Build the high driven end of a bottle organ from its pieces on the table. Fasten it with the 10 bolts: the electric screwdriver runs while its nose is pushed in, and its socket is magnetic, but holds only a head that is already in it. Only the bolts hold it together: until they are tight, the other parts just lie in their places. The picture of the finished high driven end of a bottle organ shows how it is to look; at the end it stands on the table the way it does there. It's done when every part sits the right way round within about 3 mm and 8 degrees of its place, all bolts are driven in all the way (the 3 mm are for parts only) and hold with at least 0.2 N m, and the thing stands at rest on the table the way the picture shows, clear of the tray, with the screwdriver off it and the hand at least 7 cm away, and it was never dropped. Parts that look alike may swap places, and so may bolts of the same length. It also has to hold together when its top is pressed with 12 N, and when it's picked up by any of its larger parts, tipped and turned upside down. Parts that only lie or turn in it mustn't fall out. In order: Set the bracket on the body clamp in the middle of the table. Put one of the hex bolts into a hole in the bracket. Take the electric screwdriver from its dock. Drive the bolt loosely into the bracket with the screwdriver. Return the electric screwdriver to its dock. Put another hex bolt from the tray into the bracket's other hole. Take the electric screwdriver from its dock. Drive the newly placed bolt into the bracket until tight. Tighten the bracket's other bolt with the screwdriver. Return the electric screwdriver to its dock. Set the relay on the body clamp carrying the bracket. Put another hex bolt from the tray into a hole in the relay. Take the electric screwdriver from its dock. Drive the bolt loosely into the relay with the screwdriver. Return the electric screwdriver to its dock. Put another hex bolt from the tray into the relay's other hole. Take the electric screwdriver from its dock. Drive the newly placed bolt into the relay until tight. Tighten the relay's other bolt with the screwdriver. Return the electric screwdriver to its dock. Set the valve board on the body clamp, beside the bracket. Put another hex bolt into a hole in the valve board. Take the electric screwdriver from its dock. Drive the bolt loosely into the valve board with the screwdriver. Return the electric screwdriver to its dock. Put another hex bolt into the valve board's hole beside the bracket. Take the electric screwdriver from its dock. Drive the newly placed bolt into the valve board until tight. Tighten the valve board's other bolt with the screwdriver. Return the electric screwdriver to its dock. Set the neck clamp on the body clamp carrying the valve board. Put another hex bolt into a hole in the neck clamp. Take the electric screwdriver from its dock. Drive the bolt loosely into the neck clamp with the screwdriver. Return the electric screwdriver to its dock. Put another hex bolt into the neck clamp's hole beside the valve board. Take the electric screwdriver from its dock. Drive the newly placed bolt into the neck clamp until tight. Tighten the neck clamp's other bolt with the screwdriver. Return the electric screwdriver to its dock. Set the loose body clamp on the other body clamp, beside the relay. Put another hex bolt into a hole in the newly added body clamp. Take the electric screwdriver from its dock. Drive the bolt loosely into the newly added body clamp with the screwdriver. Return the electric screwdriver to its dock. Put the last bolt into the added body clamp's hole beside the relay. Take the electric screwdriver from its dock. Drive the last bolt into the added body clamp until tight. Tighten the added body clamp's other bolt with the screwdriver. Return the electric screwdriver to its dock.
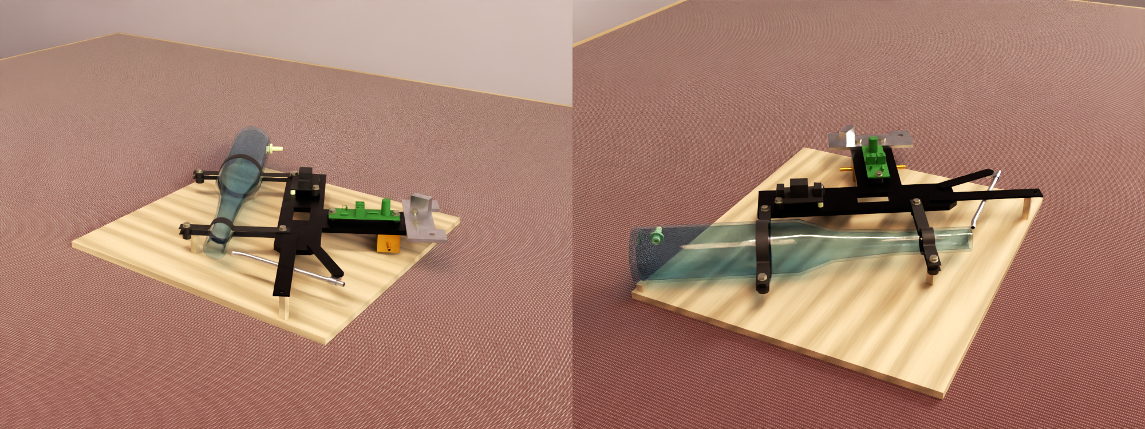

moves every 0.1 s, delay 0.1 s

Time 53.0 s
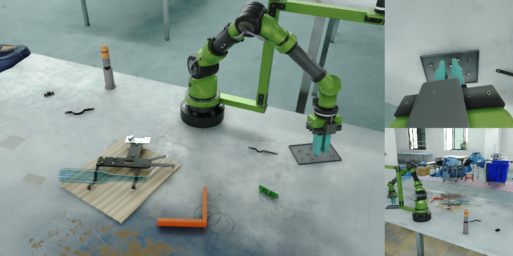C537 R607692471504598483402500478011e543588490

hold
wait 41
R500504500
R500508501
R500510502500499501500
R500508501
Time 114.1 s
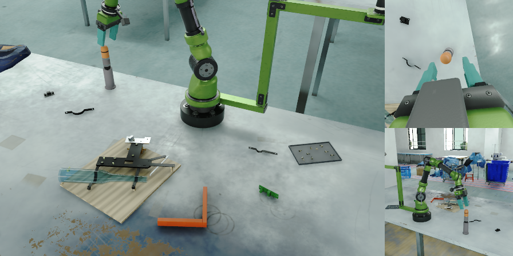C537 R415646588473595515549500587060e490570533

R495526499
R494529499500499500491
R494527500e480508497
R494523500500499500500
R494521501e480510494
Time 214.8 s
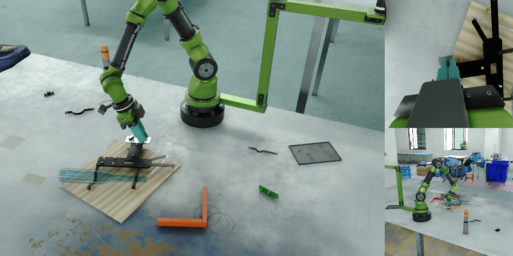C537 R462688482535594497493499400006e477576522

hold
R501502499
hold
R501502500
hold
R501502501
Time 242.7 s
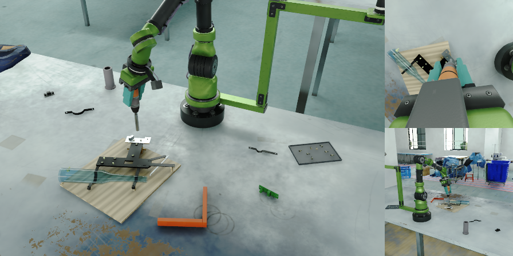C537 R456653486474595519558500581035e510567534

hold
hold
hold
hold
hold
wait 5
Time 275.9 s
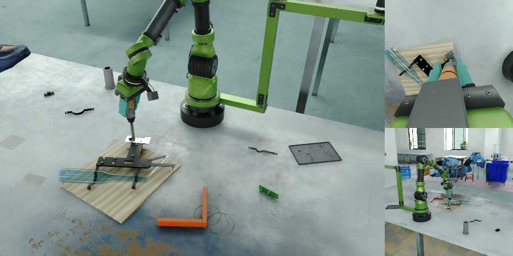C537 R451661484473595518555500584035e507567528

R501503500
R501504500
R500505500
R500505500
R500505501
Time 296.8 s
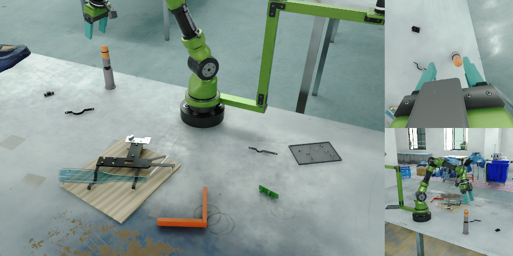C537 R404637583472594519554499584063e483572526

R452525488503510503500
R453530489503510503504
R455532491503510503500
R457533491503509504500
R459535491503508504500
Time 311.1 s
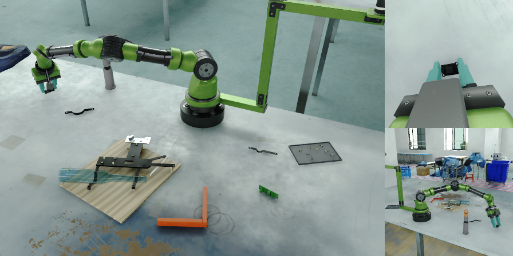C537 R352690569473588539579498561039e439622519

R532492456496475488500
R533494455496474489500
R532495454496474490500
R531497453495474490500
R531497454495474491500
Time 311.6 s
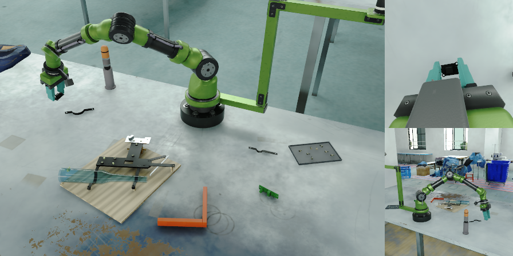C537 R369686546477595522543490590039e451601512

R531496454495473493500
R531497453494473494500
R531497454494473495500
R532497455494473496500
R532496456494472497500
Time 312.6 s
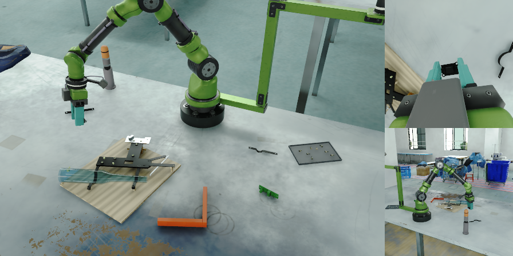C537 R404683498488598483446508584039e472580516

R533498454492474504500
R532499454492474505500
R531501454492474506500
R530502456491474506500
R529503459491476507500e500500499
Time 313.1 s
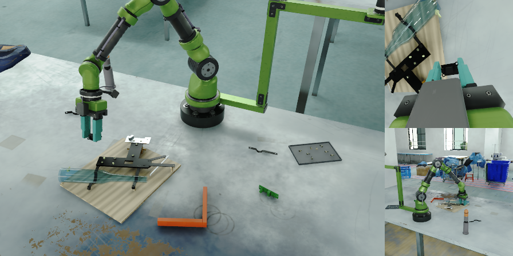C537 R421683476493594466415512551039e478576518

R526503465493480507500
R522503471494483506500
R516502479495488504500
R511501486497492503500
R506500493
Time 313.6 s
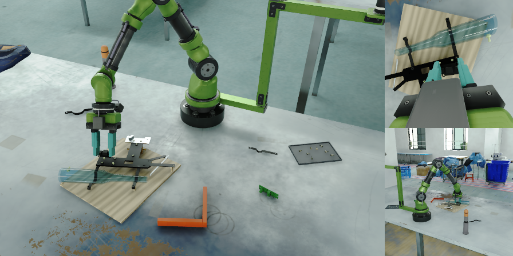C537 R435684457498588452401505514039e477577518

hold
R500500499499500500500
hold
R500500500500500500500
hold
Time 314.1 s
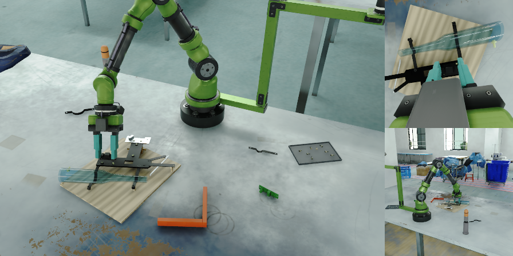C537 R437685455499587450400504509039e476577518

hold
hold
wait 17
R500503501
R500507502
R500509502
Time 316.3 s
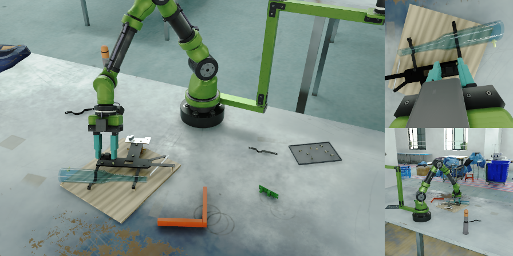C537 R437685455499587450400504509039e476577518

hold
hold
hold
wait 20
R500502500
R500504500
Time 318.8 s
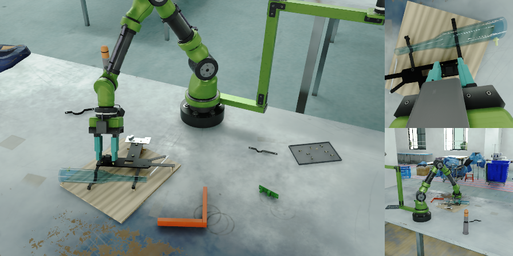C537 R437687455499587450400504509039e474578518

hold
R500502500
hold
R500502500500500501514
R500501500501500501507
hold
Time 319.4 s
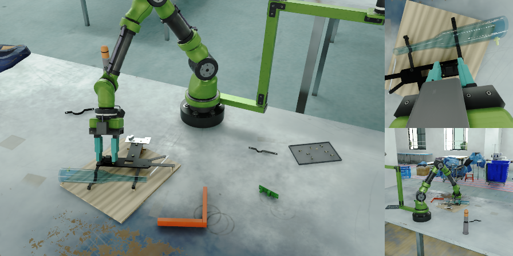C537 R437688455499587450400503509039e474578518

R500501500500500500500
R500500500
R500499500
R500498500
hold
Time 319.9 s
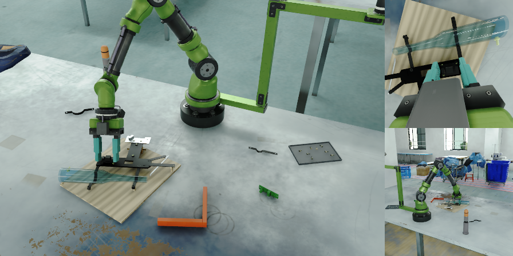C537 R437688455499587451400503509046e474578518

hold
hold
hold
Re495501507
hold
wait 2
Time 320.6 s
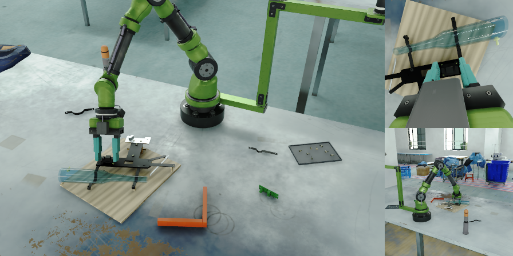C537 R437688455499587451400503509046e473579520

hold
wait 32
R500495500
R501487501500500500503
R500483502501502499500
R500484503502504498494
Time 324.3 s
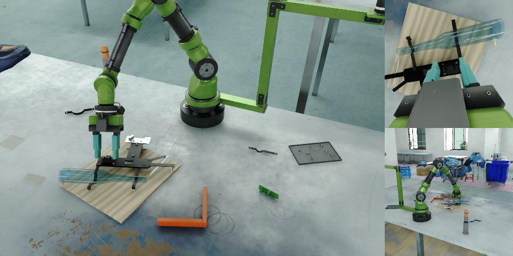C537 R437685456498587450400503509046e475577520

R500490502504512494500
R500497502507521489485
R501501501509528487500
R501501501510532486479
R501502501511534487500
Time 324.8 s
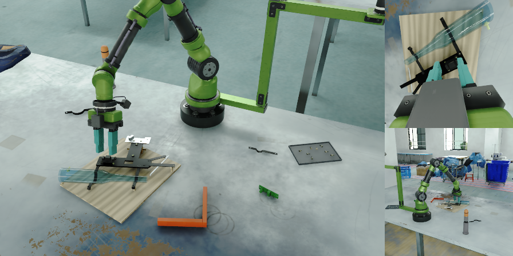C537 R437681457498592460408514537038e482575515

R501503501511534488495
R501503501511535490500
R500502502511536491500
R500501501511535493500
R501501501510533495500
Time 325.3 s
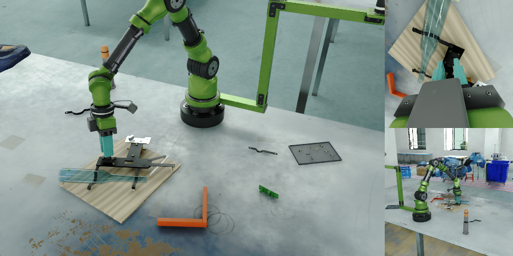C537 R437682458499599484459515590023e487577504

R501501501509530496500
R500501501508525497503
R500501501506519498500
R501501501504513499500
R501501500502507500495
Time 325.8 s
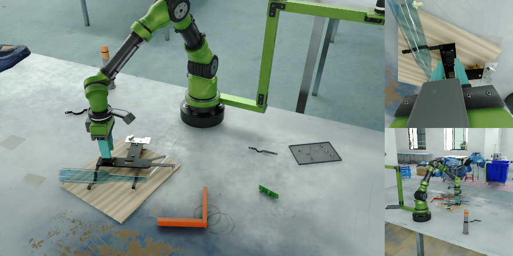C537 R437683458500600499504501600026e490580496

R500500500501503500500
R500500500
R500500500500500500505
hold
hold
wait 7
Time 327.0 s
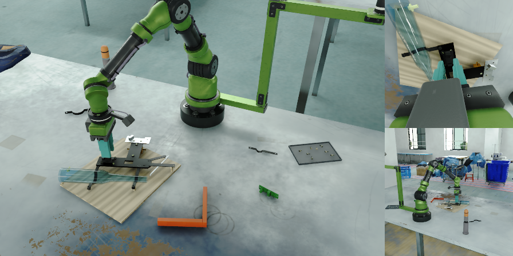C537 R438683458500600500508500600021e490581495

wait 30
R500502500
R500507500
R500512500
R500513500
R500511500
R500506500
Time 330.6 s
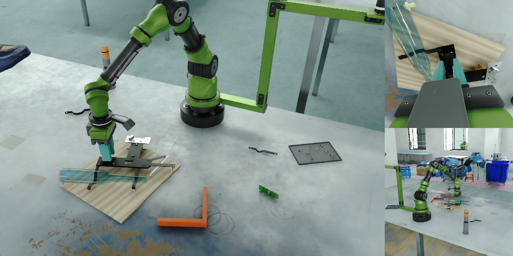C537 R438687458500600500508500600021e489582493

hold
hold
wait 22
R500500500499499500488
hold
R500500500500500500500
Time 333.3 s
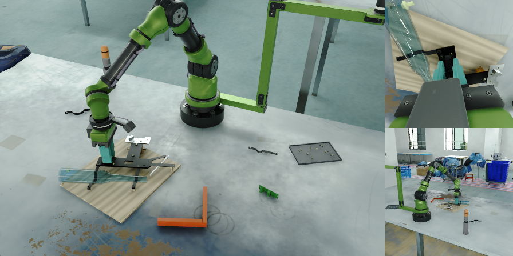C537 R438688458500600499508501600021e488583493

hold
hold
hold
hold
R500500500500500500497
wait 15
R501499500500499500500
R501498499500498500500
hold
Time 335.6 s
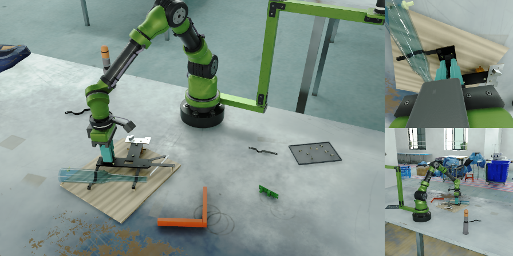C537 R438688458500600500508500600012e488583493

hold
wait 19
R500501500
R500502500
R500503500
hold
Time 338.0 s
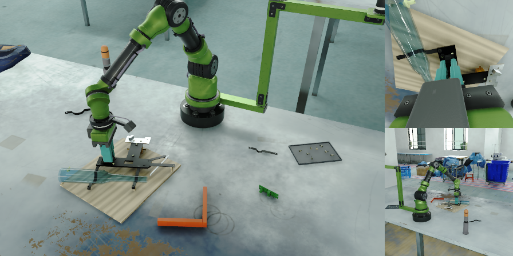C537 R438688458500600500506500600012e488583493

R500503500
R500502500500500500507
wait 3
R500501500
hold
R500498500
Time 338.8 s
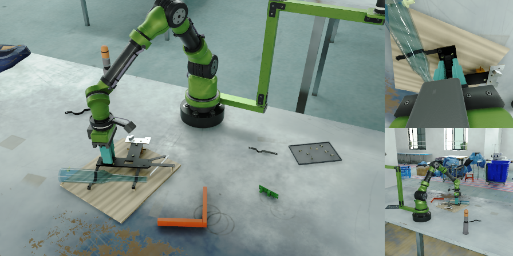C537 R438689458500600500506500600019e488583492

hold
hold
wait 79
R500494500
R501485499
R504482497
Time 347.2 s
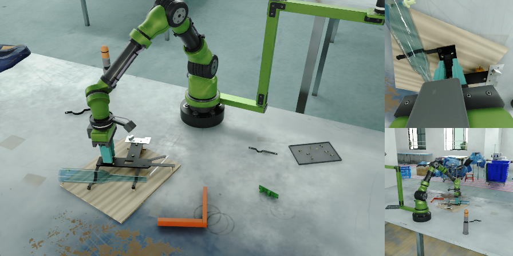C537 R438688458500600500506500600019e489582493

R510485497500499500500
R522492493499496501500
R536500487499494502503
R546504484499494502500
R550503486498494502500
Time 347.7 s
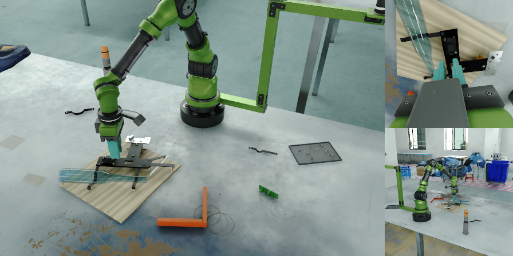C537 R447682454498600498501502600019e495578497

R550501490498493502500
R549501492499493502494
R549501491499493502500
R549502491499493502500
R550502492499493503504
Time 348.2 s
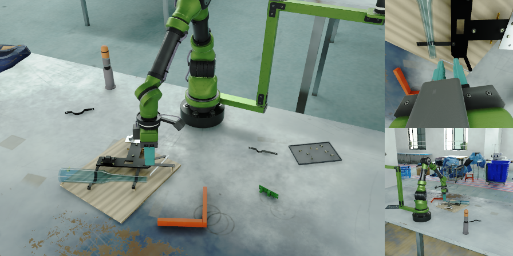C537 R471683450495600496490504599022e507574502

R552503494499494503500
R552503497499494502500
R550503500499493502500
R550502502499493502500
R551501504499494502503
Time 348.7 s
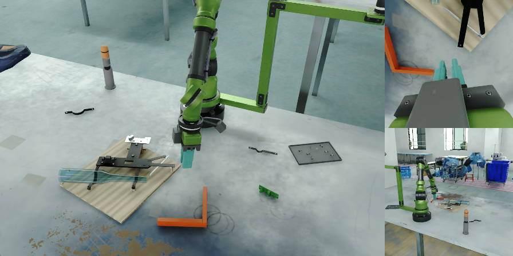C537 R501684447490599492476505597016e516572506

R550500506499494502500
R550500508499493503500
R550501509499493503500e509500503
R550502509499494502497
R549502508499494502500e509503495
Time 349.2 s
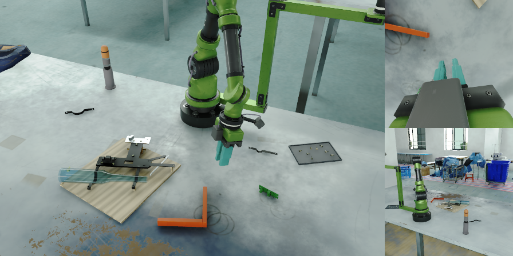C537 R528685451486598489464505593019e524571510

R551503509500493503500e509505491
R549503511500494503500e509505490
R547503515500494503504e509506490
R547502518499493503500e509506489
R548502520499493503500e511508487
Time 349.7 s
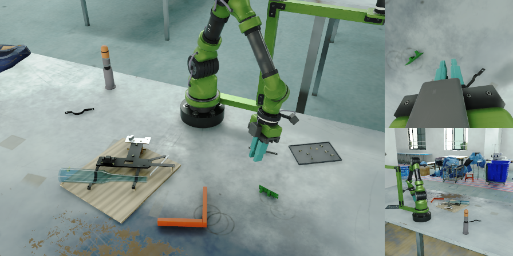C537 R554686458481597486453504588013e529574506

R548502521500493503500e514511485
R547503521500493503500e515513482
R545502522500493503500e516515481
R542501524500494503500e516517482
R534503521500495502500e516517484
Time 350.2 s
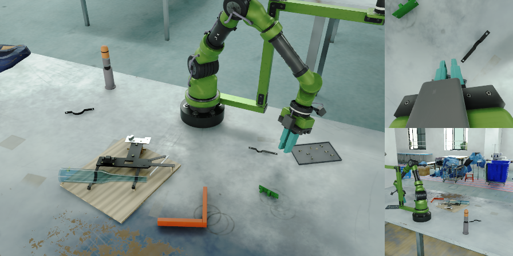C537 R579687470477596482442501581013e537580498

R525507515500496501500e514516486
R515509509500497501500
R506511505e506510490
R501508502
R499504500
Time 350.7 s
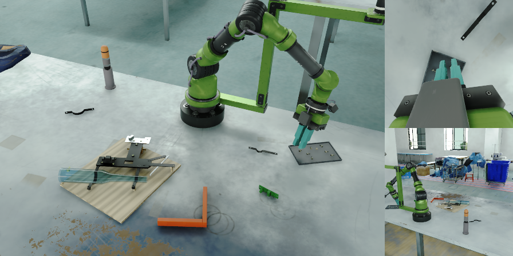C537 R591690477476595480437500577013e544588491

hold
hold
R500500500
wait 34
R500501500499500501500
R501505500497500504500
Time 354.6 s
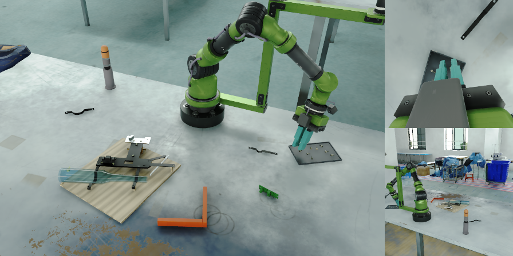C537 R591691477476595480437500577013e544588490

R503509501495500507500
R503509501495500508500
R502507501495500506500
hold
R500501500
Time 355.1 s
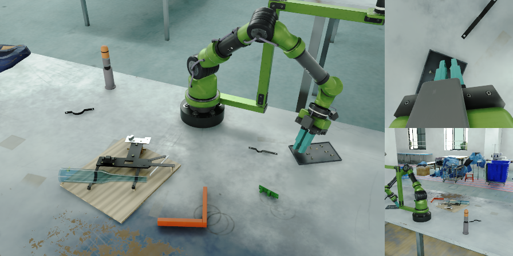C537 R592695478466590473437499578013e552593492

hold
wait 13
R500502500
R499504499500499500500
R499504499
hold
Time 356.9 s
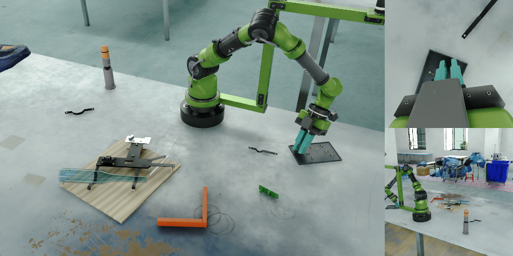C537 R591696477466590472436500577013e552593492

R500502500
R500502500500500500487
hold
R500501500
hold
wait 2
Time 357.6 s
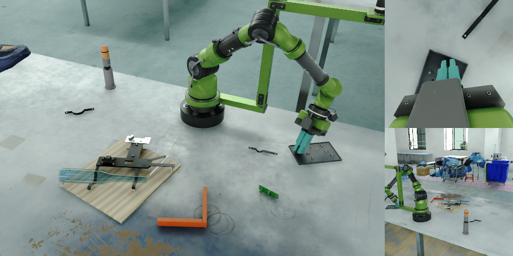C537 R591696477466590472436500577006e553593492

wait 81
R499496500
R498488499e491496497
R495482495503494500500
R490483490508485500500
R484487485512476500500
R477491480515469501500
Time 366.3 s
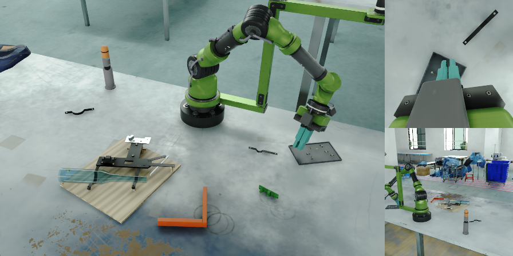C537 R589690475469591474428496570006e546589491

R473493477516465501500
R472494477516463500500
R471494477515463499500
R470494477514462498500
R469495479513461496500
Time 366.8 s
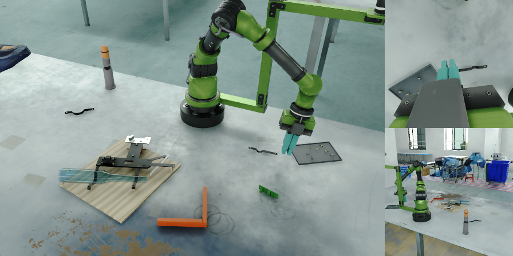C537 R576686463482597485402484511006e525584487

R469496482512461495500e456502495
R469498483510461495500
R468499483509461494500
R467499482508461492500e456513495
R466499482506461491500
